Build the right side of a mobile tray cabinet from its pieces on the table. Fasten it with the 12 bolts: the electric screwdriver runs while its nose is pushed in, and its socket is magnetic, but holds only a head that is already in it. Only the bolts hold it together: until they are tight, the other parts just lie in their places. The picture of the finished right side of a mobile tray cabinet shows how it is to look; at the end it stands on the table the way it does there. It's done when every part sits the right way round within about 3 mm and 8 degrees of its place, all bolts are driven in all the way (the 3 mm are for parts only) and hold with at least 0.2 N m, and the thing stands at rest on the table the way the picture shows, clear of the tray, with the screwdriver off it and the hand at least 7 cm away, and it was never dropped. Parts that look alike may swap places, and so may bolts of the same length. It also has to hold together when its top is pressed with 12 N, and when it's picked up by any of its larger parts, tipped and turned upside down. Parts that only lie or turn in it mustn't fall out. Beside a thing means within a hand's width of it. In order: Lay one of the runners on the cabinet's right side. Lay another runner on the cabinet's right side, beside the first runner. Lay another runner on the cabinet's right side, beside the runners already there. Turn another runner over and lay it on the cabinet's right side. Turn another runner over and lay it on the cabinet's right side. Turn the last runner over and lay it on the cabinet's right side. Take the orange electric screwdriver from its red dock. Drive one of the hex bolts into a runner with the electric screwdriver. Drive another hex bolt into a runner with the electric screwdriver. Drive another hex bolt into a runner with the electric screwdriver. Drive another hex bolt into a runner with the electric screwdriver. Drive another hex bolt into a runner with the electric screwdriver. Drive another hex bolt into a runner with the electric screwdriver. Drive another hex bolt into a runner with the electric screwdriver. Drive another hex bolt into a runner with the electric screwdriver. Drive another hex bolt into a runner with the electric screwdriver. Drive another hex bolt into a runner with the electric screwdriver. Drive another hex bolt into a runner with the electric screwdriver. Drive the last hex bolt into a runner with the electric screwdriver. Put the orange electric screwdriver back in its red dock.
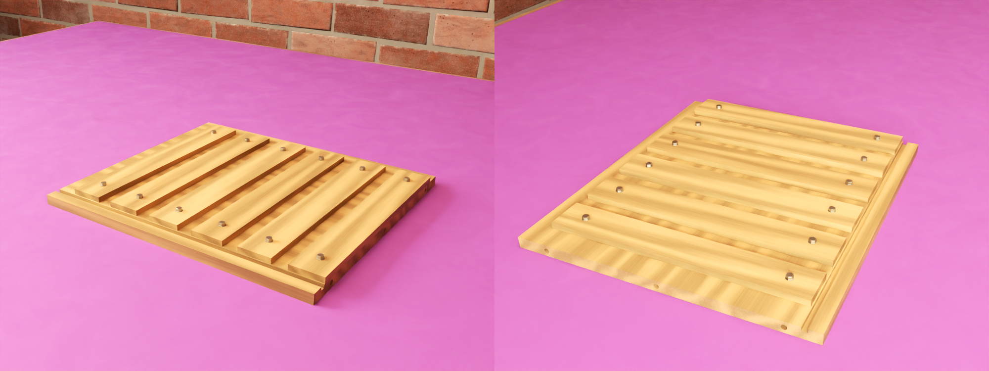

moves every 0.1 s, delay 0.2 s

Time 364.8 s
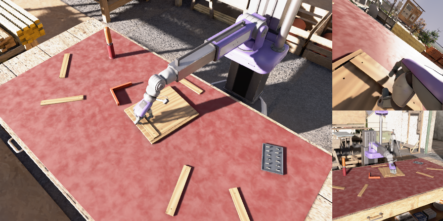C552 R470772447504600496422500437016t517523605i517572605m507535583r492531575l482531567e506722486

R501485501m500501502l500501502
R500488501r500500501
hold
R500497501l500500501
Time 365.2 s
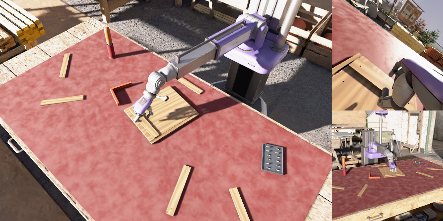C552 R470767447504600496422500437016t517523604i517572605m506536586r492532577l482532570e506717486

hold
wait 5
B501503500
B502510500
B503519500
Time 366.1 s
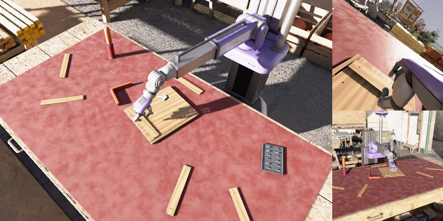C552 R470766447504600495422500437016t517523604i517572605m506536586r492531578l482532571e506716486

B505528500
B507536500
B508544499
B509551499
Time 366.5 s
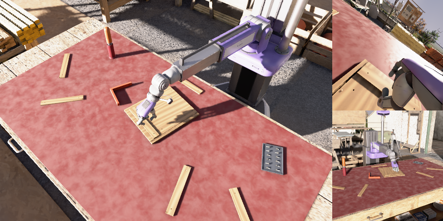C552 R477766438504600495422500437016t517523604i517572605m506536586r492531578l482532571e514716477

B511557500
B511560500
B512564499
B512567499
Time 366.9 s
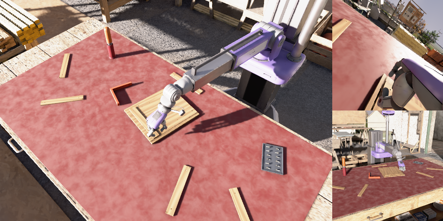C552 R492766418504600496422500438016t517523604i517572605m506536586r492531578l482532571e529716458

B513570500
B512568500
B512566499
B512563499
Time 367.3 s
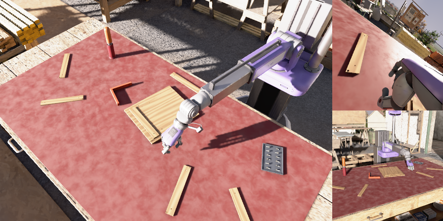C552 R511766395504600496422500438016t517523604i517572605m506536586r492531578l482532571e547716434

B512561500
B510555500
B509549500
B507541500
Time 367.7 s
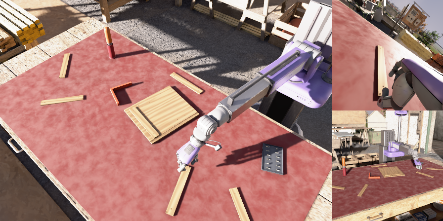C552 R525766376504600496422500438016t517523604i517572605m506536586r492531578l482532571e559716418

B506534500
B505525499
B503516499
hold
